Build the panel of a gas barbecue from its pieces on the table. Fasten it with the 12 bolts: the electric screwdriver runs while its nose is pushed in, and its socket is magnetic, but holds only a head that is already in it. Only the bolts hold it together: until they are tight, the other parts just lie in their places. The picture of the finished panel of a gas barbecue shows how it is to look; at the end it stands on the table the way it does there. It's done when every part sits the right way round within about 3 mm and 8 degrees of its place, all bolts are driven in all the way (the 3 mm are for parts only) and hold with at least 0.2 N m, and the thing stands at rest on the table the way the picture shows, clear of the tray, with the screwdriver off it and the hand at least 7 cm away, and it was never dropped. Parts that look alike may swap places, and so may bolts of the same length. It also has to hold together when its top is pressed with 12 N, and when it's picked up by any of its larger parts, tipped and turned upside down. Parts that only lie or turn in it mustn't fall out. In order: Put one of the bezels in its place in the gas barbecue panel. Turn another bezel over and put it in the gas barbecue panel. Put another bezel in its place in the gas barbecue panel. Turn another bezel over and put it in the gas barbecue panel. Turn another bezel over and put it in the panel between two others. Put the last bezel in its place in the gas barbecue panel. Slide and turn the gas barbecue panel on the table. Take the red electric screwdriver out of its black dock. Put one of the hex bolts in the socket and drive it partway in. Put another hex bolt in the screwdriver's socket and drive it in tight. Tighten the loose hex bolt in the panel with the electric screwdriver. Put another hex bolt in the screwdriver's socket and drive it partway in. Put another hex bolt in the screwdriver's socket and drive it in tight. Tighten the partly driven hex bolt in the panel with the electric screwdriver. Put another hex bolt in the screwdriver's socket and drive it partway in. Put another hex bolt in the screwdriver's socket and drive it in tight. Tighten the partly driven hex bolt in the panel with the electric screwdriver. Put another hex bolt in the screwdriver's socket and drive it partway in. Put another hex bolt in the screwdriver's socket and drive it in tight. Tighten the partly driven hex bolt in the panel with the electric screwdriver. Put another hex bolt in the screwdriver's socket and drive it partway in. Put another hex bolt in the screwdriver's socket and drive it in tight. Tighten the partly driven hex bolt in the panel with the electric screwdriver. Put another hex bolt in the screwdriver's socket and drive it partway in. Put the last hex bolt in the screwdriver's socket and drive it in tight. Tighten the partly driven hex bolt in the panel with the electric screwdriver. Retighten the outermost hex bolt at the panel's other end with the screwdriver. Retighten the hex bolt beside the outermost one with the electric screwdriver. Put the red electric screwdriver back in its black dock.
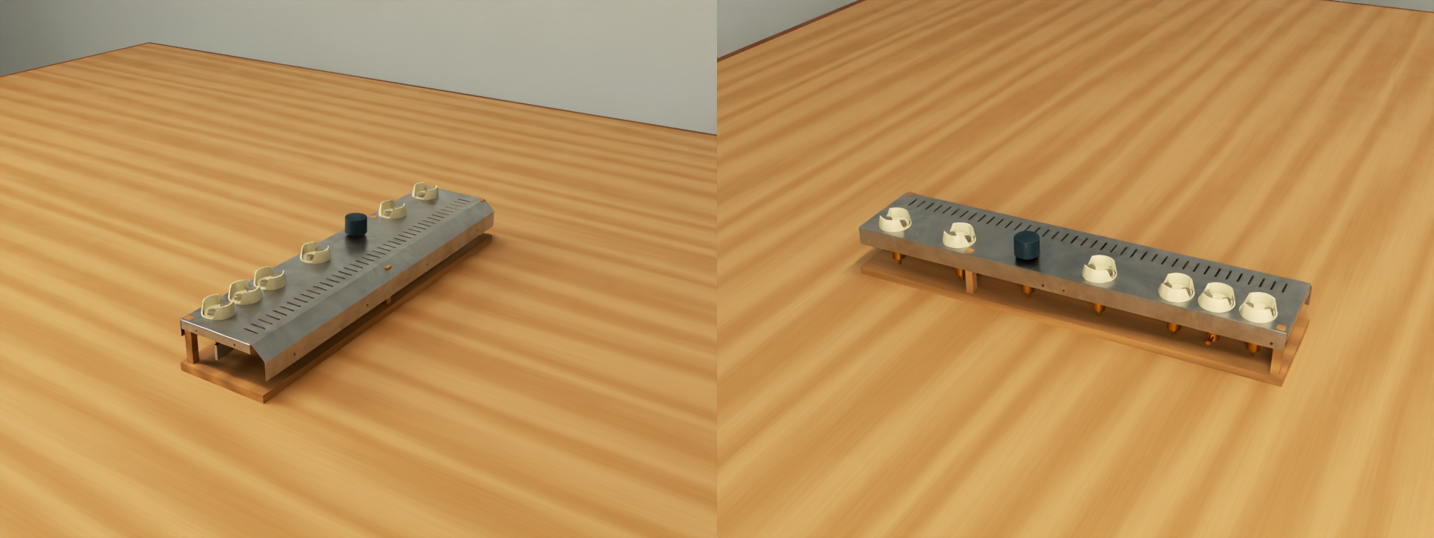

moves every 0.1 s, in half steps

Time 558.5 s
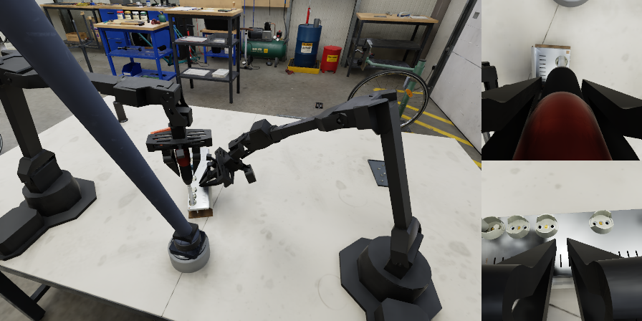C538 R471632391429569491489502599009 L467604370505600495400504492034

L502504499501500502500
L499514498501500504500
L498518497
L496514498501500504500
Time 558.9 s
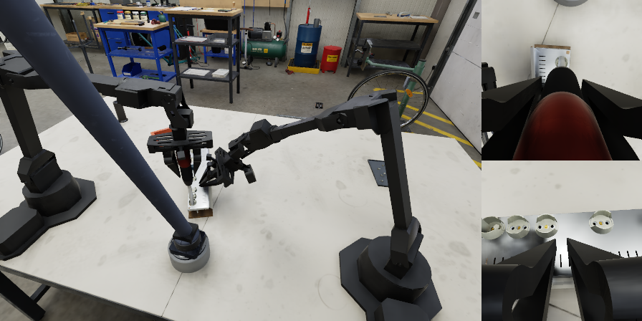C538 R471632391429569491489502599009 L467605370504600495400504491034

hold
L496510498
hold
hold
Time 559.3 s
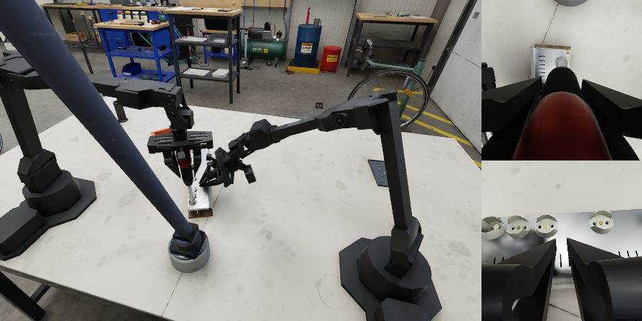C538 R471632391429569491489502599009 L467605370504600495400504491034

L497510500
hold
L497510500
L497510500
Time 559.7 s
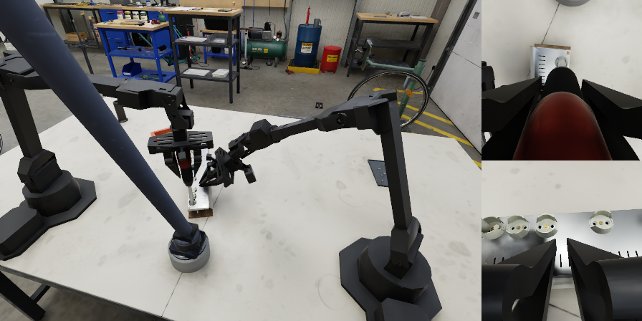C538 R471632391429569491489502599009 L467605370504600495401503489034

hold
hold
L496512501
hold
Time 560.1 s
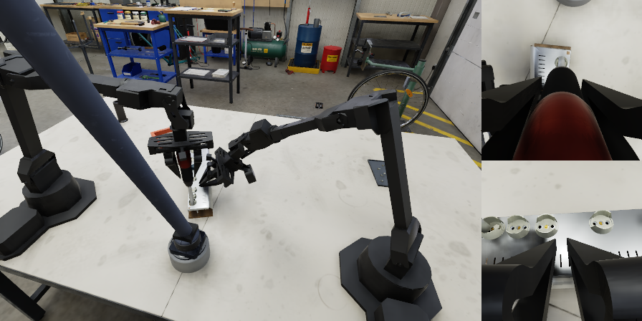C538 R471632391429569491489502599009 L467605370504600495401503488034

L497512500
hold
hold
hold
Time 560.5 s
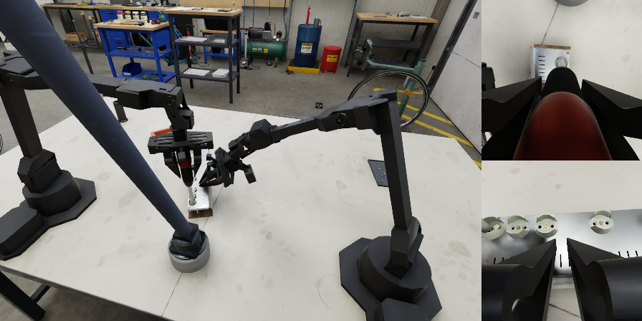C538 R471632391429569491489502599009 L467605370504600495400503491034

hold
hold
hold
hold
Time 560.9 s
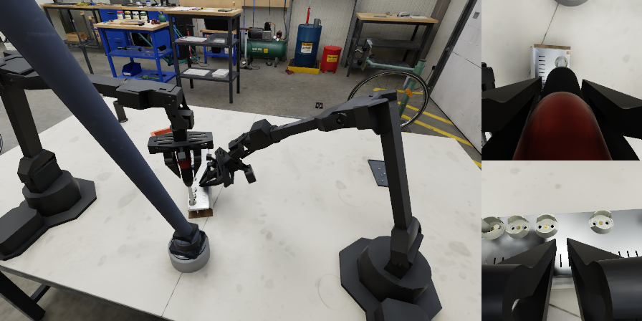C538 R471632391429569491489502599009 L467605370504600495400503491034

hold
hold
hold
hold
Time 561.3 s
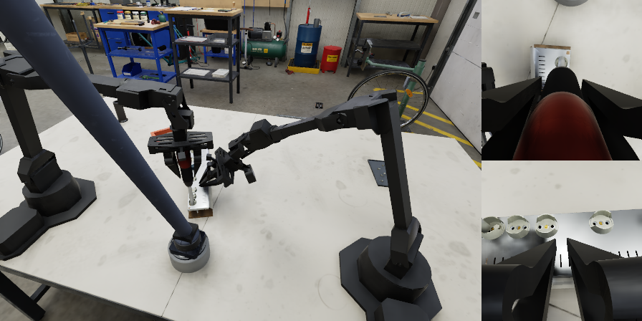C538 R471632391429569491489502599009 L467605370504600495400503491034

hold
hold
hold
L499500498500500500500
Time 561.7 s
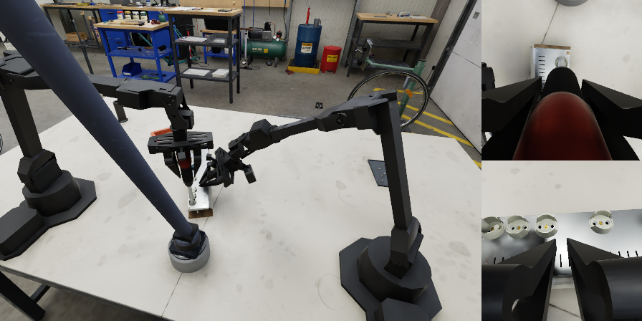C538 R471632391429569491489502599009 L467605370504600495400503491034

L502474499500500493500
L502454499500500490500
L502446499499500488500
L503444498
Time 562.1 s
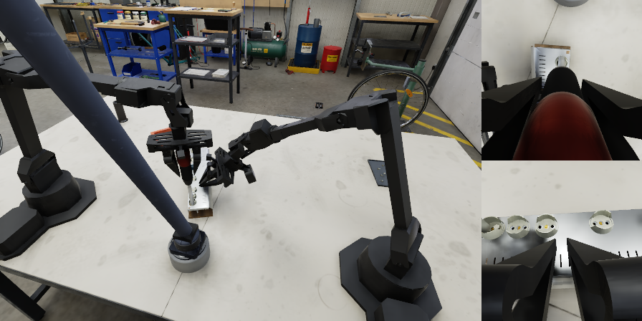C538 R471632391429569491489502599009 L467604370504600495401504491034

L503434498
L503430498
L502432499
L502438499
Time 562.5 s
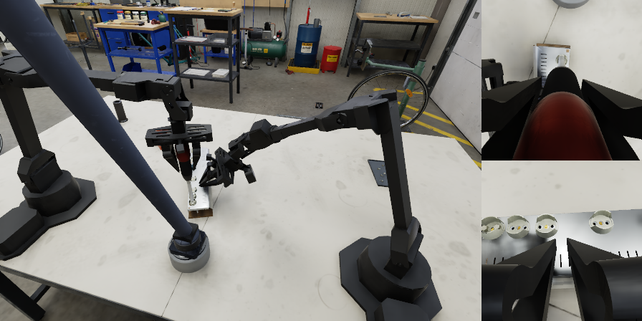C538 R471632391429569491489502599009 L467600370504600495400504491034

hold
hold
hold
hold
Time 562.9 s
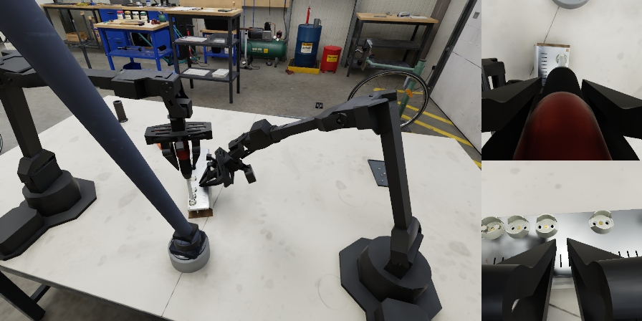C538 R471632391429569491489502599009 L467599370504600495400504491034

hold
hold
hold
hold
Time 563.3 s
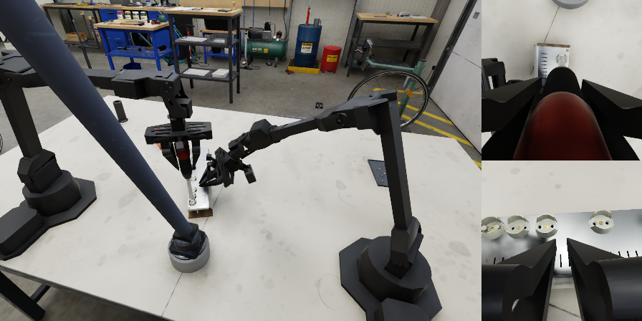C538 R471632391429569491489502599009 L467599370504600495400504491034

hold
hold
hold
hold
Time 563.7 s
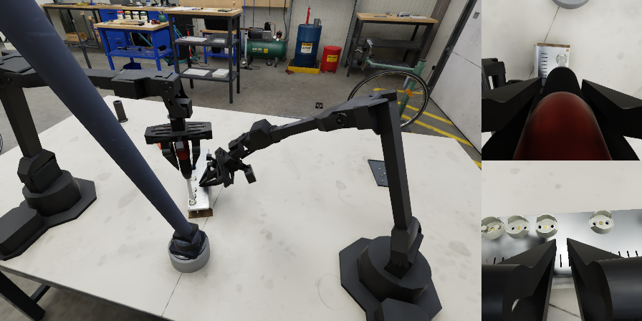C538 R471632391429569491489502599009 L467599370504600495400504491034

hold
hold
hold
hold
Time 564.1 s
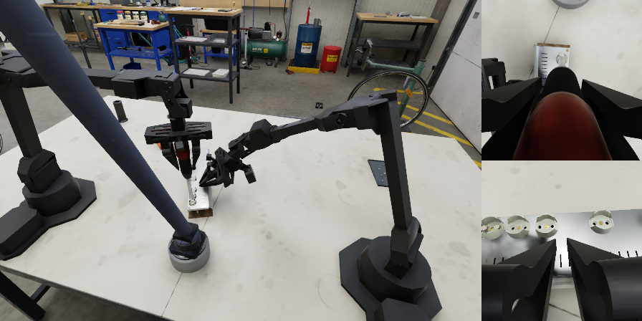C538 R471632391429569491489502599009 L467599370504600495400504491034

hold
hold
hold
hold
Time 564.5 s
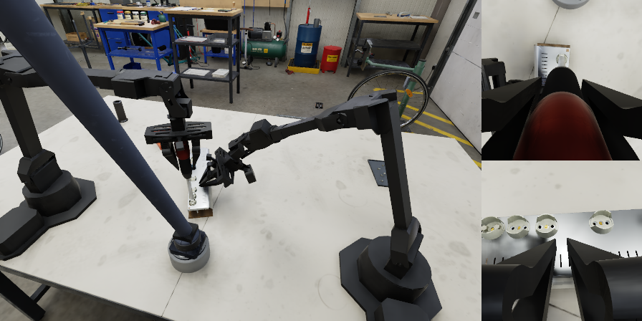C538 R471632391429569491489502599009 L467599370504600495400504491034

hold
hold
hold
hold
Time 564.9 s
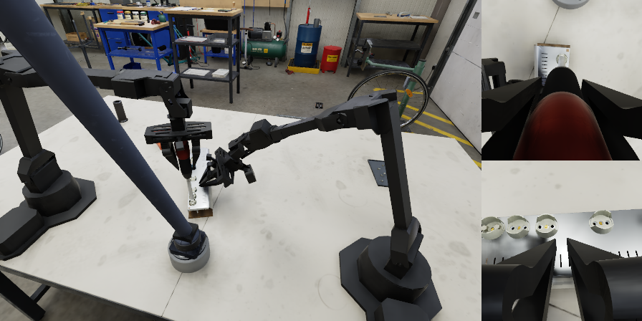C538 R471632391429569491489502599009 L467599370504600495400504491034

hold
hold
hold
hold
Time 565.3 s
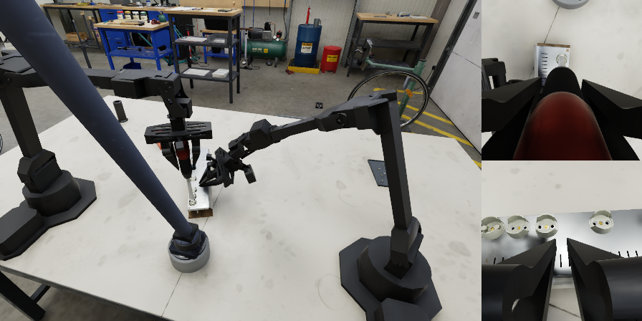C538 R471632391429569491489502599009 L467598370504600495400504491034

hold
hold
hold
hold
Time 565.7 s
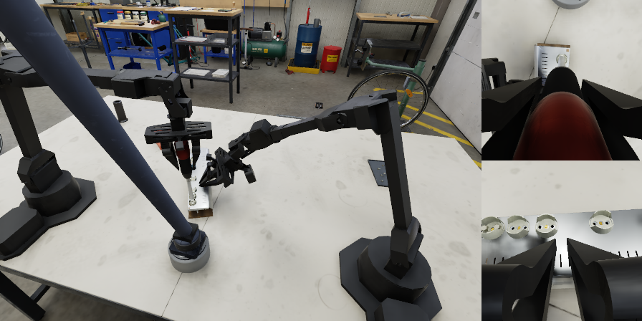C538 R471632391429569491489502599009 L467598370504600495400504491034

hold
hold
hold
hold
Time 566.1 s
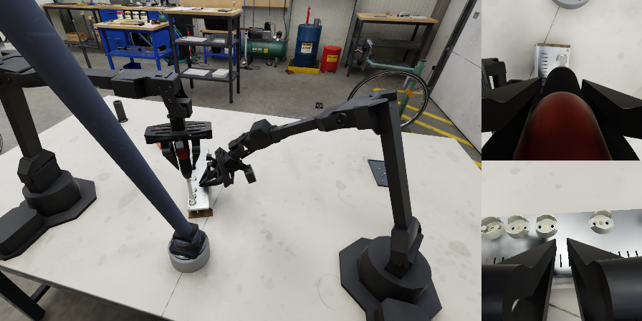C538 R471632391429569491489502599009 L467598370504600495400504491034

hold
hold
hold
hold
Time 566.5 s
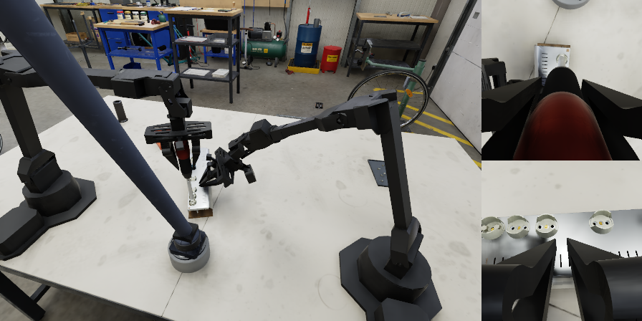C538 R471632391429569491489502599009 L467598370504600495400504491034

hold
hold
hold
hold
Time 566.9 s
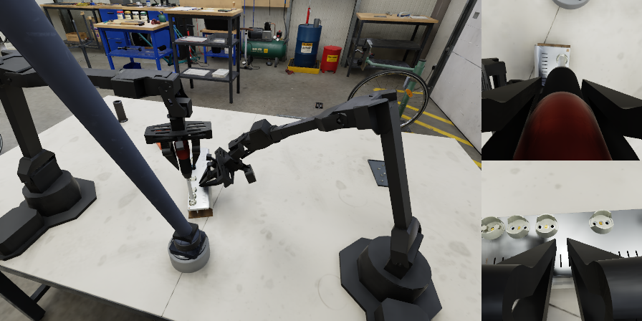C538 R471632391429569491489502599009 L467598370504600495400504491034

hold
hold
hold
hold
